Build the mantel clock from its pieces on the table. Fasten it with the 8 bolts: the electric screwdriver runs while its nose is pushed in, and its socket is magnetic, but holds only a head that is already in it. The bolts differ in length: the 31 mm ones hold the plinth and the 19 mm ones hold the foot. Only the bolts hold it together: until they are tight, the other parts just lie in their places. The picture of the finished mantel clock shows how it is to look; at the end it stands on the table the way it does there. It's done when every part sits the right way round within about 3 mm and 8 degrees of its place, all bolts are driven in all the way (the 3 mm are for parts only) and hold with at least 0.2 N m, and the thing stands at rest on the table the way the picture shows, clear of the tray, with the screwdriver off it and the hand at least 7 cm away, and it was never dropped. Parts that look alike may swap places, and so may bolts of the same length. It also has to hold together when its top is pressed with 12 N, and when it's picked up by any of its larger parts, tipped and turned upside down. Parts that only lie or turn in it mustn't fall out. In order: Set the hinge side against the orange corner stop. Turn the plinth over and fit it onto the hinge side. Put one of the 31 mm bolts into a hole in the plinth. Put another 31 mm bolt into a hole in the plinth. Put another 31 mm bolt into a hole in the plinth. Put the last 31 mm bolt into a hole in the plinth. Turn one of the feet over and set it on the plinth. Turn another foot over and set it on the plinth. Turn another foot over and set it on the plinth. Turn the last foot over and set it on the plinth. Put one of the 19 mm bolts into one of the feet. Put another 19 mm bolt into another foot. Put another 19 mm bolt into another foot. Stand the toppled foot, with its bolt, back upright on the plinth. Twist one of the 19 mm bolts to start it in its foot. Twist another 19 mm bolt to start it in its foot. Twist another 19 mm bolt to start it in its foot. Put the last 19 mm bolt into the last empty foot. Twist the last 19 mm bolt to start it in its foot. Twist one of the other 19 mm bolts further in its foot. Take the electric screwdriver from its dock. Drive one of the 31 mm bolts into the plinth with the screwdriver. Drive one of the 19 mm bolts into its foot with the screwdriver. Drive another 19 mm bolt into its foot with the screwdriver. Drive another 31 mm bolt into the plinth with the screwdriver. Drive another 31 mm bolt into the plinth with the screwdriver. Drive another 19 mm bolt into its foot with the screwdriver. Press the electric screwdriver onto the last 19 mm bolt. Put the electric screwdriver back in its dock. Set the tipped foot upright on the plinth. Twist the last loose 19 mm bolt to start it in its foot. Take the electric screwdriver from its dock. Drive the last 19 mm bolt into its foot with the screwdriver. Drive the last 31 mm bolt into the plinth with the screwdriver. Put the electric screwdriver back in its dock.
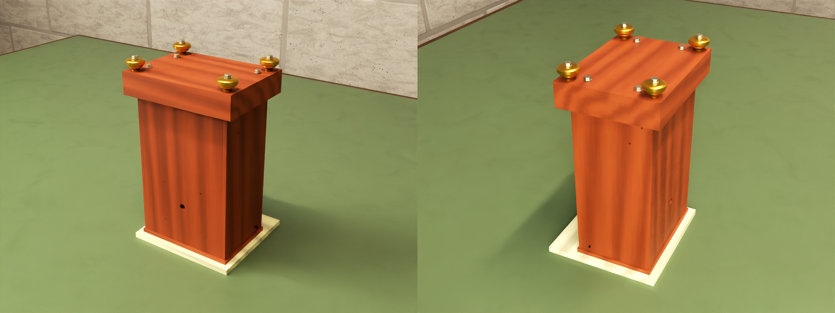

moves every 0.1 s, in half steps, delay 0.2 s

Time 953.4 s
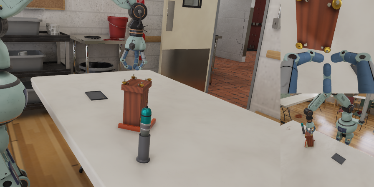C516 R499562552499600500422499563018t500483633i515509632m486508633e426456536

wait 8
R499508498
R499520494
R499526492
R498526494
R499524498
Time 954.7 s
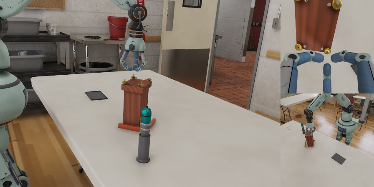C516 R499565551499600500422499563018t500483633i515509632m486508633e427457536

R499518498
R493510499
R479504496
R478500499
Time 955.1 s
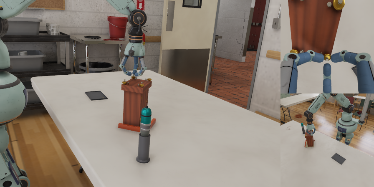C516 R499569551499600500422499563018t500483633i515509632m486508633e428459536

R490498502
R499500503
R502500504
hold
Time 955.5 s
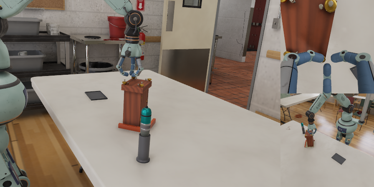C516 R496569551499600500422500563018t500483633i515509632m486508633e426457536

hold
hold
R501502502
R500500500
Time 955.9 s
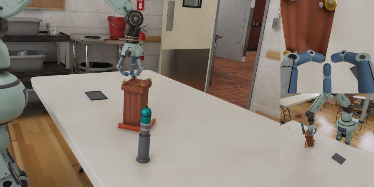C516 R496569551499600500422500563018t500483633i515509632m486508633e426457536

R499500498
R507500495
R518500492
R518500492
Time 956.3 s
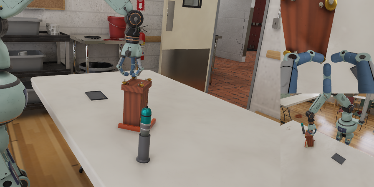C516 R496570551499600500422500563018t500483633i515509632m486508633e427457536

R508500494
R500500496
hold
R501500497
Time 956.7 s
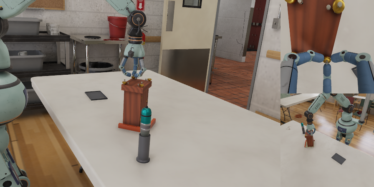C516 R499570549499600500422499563018t500483633i515509632m486508633e428458536

R501500497
hold
hold
hold
